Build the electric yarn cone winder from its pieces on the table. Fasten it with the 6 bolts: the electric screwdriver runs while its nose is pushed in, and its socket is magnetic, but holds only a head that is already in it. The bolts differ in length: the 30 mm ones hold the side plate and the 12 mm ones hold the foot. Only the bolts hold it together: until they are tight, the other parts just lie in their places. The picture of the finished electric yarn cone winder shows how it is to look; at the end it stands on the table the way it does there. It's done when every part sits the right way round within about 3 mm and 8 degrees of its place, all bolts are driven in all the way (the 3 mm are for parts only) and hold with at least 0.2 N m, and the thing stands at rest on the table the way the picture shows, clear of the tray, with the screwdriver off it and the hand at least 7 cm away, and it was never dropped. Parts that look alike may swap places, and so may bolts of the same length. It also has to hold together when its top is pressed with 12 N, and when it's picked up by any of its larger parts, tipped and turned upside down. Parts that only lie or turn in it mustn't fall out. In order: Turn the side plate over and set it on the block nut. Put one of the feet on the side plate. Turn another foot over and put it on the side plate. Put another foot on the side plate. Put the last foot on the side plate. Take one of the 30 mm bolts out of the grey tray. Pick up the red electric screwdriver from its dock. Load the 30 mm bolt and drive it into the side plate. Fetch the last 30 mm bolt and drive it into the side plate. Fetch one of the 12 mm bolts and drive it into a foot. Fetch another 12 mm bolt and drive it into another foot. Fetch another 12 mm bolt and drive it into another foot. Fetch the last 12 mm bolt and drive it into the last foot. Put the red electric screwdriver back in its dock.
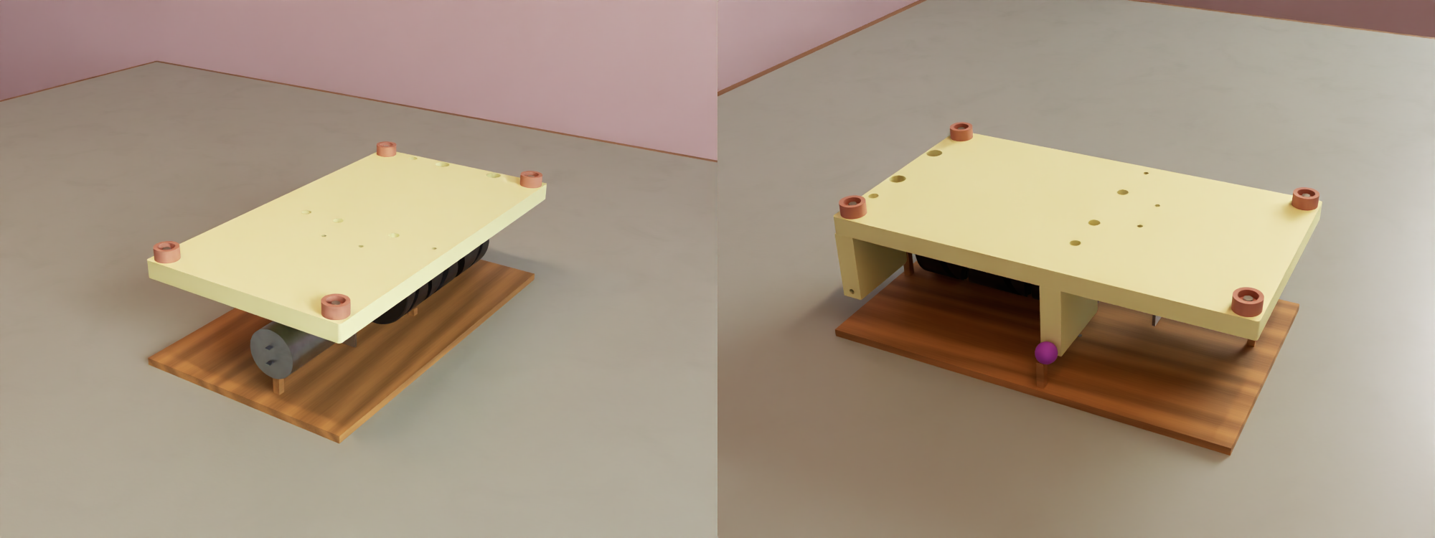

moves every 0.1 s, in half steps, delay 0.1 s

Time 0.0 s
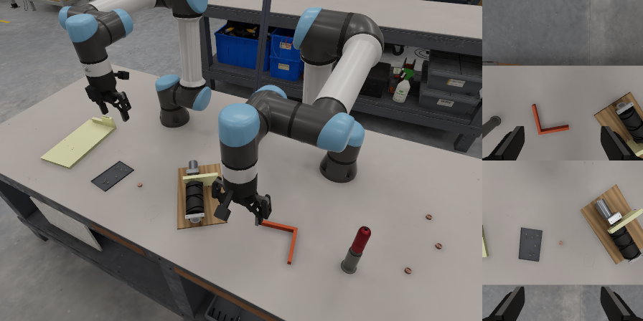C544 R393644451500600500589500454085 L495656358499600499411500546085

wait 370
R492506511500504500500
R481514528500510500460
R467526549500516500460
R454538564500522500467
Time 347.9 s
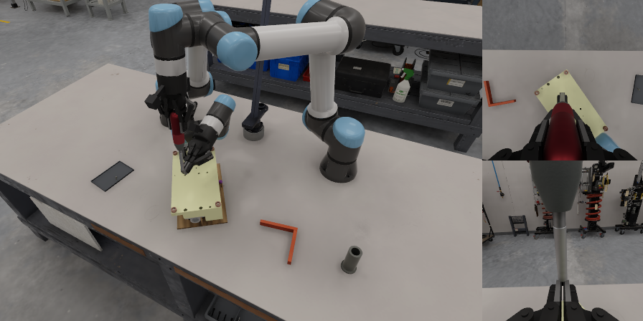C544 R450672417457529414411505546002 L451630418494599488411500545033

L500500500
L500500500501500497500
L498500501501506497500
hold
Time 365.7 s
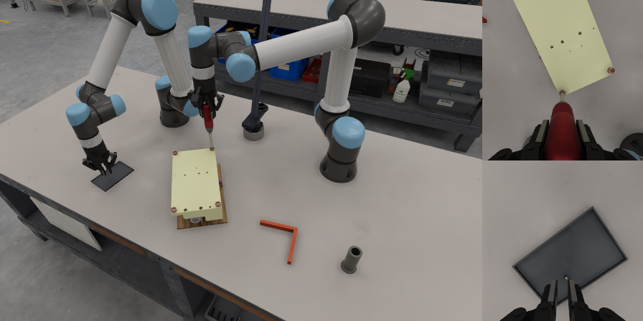C544 R357718460500600500595500530013 L464663478499600498404499529033

L499504498
L498504501
L501506502
hold
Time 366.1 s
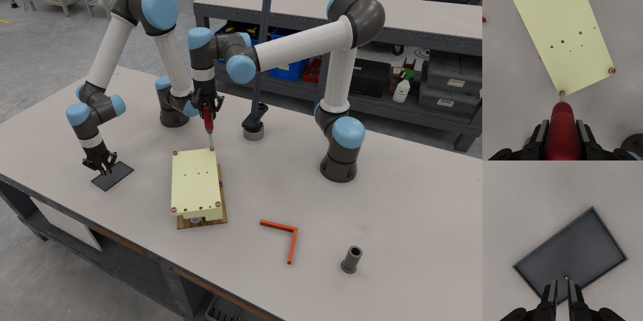C544 R357718460500600500595500530013 L465664477499600498404499529033

L500506500
hold
hold
hold
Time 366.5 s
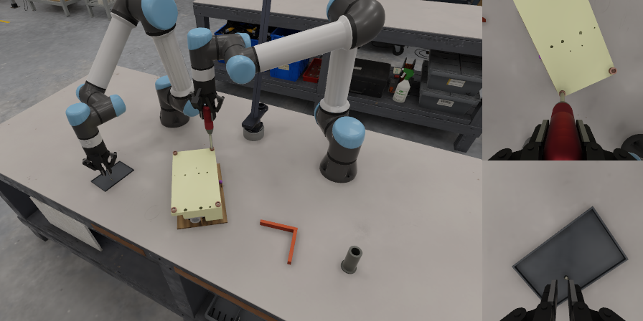C544 R357718460500600500595500530013 L464664477499600498404500529033

hold
hold
L500506500
hold
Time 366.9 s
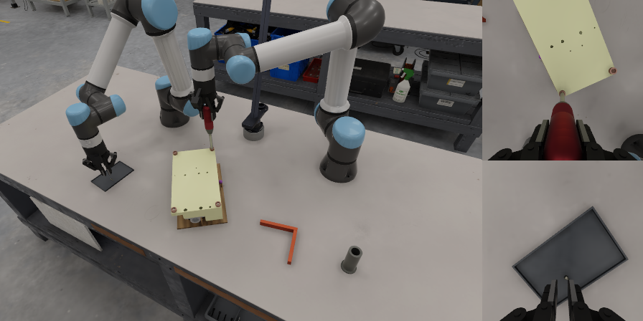C544 R357718460500600500595500530013 L464664477499600498404500529033

L500508500
hold
L501506502
hold
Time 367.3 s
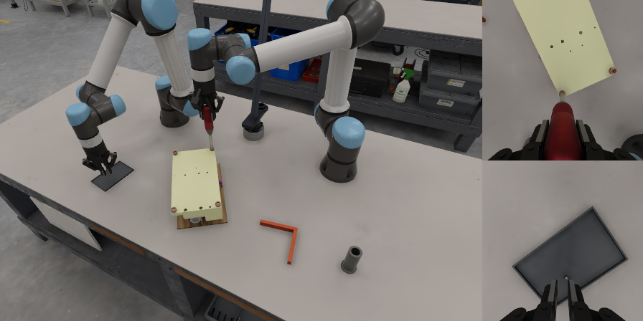C544 R357718460500600500595500530013 L464665477499600498404500529033

hold
hold
L500506500
hold
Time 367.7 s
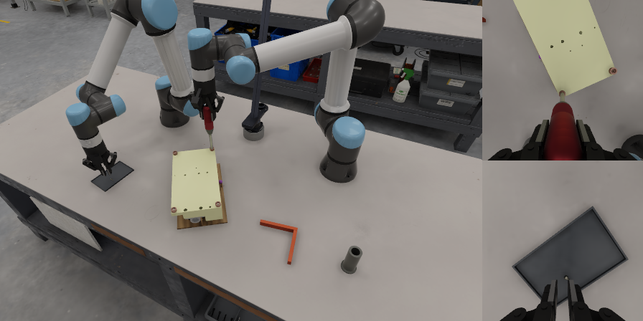C544 R357718460500600500595500530013 L464664478499600498404500529033

L501506497
hold
hold
hold
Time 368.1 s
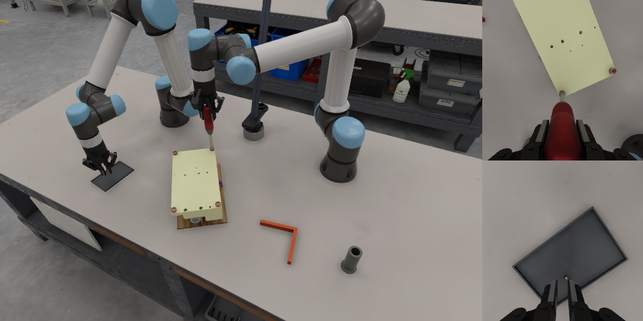C544 R357718460500600500595500530013 L465665477499600498404499529033

hold
hold
hold
hold
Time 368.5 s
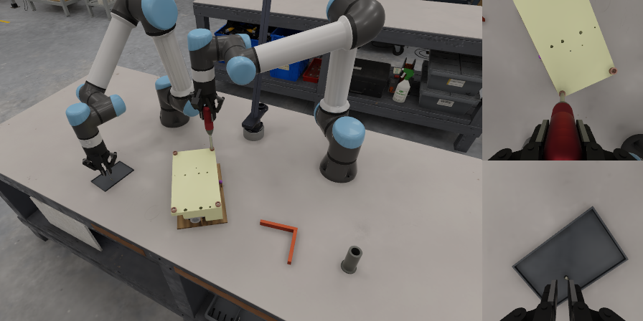C544 R357718460500600500595500530013 L465665477499600499404499529033

hold
hold
hold
hold
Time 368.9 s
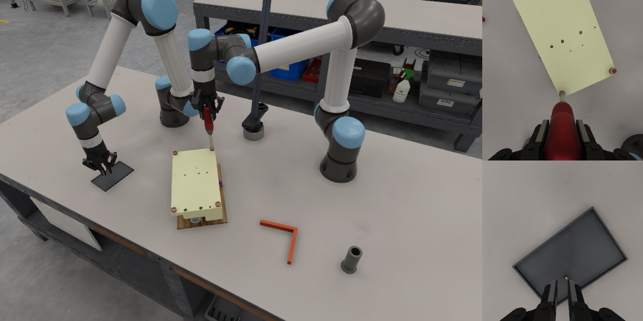C544 R357718460500600500595500530013 L465665477499600499404499529033

R500500500500498500496
R502500499500490500500 L500506500
R504500500500482500500 L501506497
R508498498500474500500 L501506497
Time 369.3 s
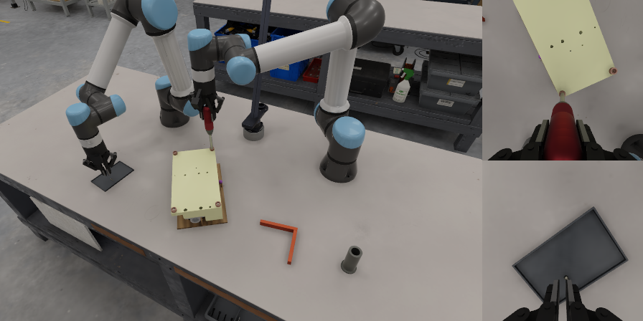C544 R357718460500600500594500533008 L464665477499600499404499529033

R510496497500468500500
R509498495500466500500 L500506500
R509500495500464500500
R507500496500464500500
